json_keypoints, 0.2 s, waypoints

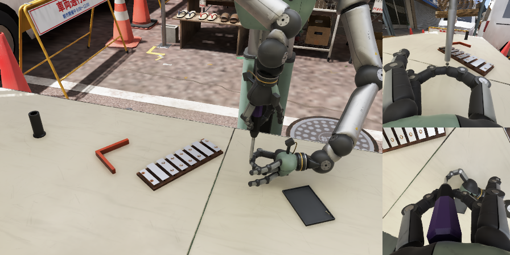R 586 25 226, -9 -8 -99, -74 67 1, 21, tips 0 -21 144, 23 87 142, 0 17 145, -23 78 145. L 588 20 76, 29 -96 0, -96 -29 0, 0, tips 0 8 129, 23 -78 145, 0 -5 130, -23 -77 145. Base. Camera 1503 81 808, -80 -23 -56, -28 96 1
{"right": {"points": [596.0, 34.7, 345.0, 600.9, 10.9, 225.7, 570.4, 38.2, 226.0], "thumb": [0.0, -21.4, 144.0], "index": [23.0, 86.7, 141.5], "middle": [0.0, 17.2, 144.6], "ring": [-23.0, 77.6, 145.2]}, "left": {"points": [553.2, 134.9, 76.9, 578.0, 17.1, 76.4, 597.2, 22.8, 76.4], "thumb": [0.0, 7.7, 128.6], "index": [23.0, -77.9, 145.3], "middle": [0.0, -4.6, 130.5], "ring": [-23.0, -77.3, 144.8]}, "base": [0.0, 0.0, 0.000]}

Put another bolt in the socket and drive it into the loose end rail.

{"right": {"points": [595.0, 35.1, 345.0, 594.1, 15.4, 226.0, 575.2, 32.6, 226.0], "thumb": [0.0, 2.5, 133.1], "index": [23.0, 88.7, 139.9], "middle": [0.0, -16.2, 126.4]}, "left": {"points": [553.1, 134.9, 77.0, 577.9, 17.0, 76.5, 597.1, 22.8, 76.5], "thumb": [0.0, 5.2, 127.4], "index": [23.0, -78.6, 144.9], "middle": [0.0, 2.1, 126.4], "ring": [-23.0, -77.4, 144.7]}, "base": [-0.1, -0.1, 0.000]}
